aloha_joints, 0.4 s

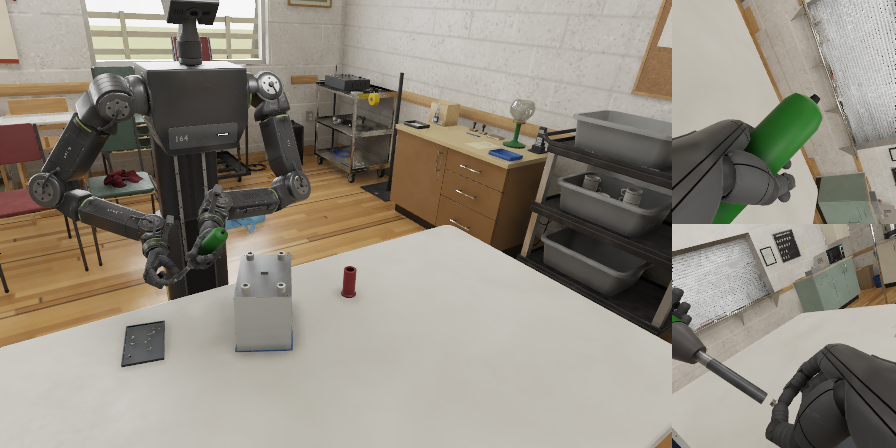R joints -22 37 -37 119 -64 -53 164, 388 -180 167, 78 47 -41, 53 -84 4, 0, tips 16 34 90, 16 44 91, 5 38 53, -8 36 47, -18 35 43. L joints 29 7 -68 98 146 49 2, 503 -162 310, 50 -86 13, -78 -38 49, 0, tips 13 -45 102, 17 -65 105, 3 -39 104, -10 -50 102, -23 -52 91. Torso joints 856. Base. Camera 1340 -369 791, -74 51 -44, 54 84 5
[0.505, 0.120, -1.190, 1.710, 2.546, 0.855, 0.042, 0.00, 0.013, -0.045, 0.102, 0.017, -0.065, 0.105, 0.003, -0.039, 0.104, -0.010, -0.050, 0.102, -0.023, -0.052, 0.091, -0.384, 0.650, -0.646, 2.075, -1.111, -0.922, 2.868, 0.00, 0.016, 0.034, 0.090, 0.016, 0.044, 0.091, 0.005, 0.038, 0.053, -0.008, 0.036, 0.047, -0.018, 0.035, 0.043, 0.856, 0.000, 0.000, 0.000]

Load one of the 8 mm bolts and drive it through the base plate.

[0.507, 0.121, -1.191, 1.714, 2.556, 0.862, 0.034, 0.00, 0.013, -0.070, 0.088, 0.017, -0.057, 0.105, 0.005, -0.025, 0.097, -0.010, -0.050, 0.102, -0.023, -0.052, 0.091, -0.377, 0.692, -0.643, 2.096, -1.056, -0.878, 2.849, 0.00, 0.016, 0.038, 0.088, 0.017, 0.040, 0.088, 0.005, 0.037, 0.053, -0.009, 0.036, 0.047, -0.018, 0.034, 0.043, 0.856, 0.000, 0.000, 0.000]
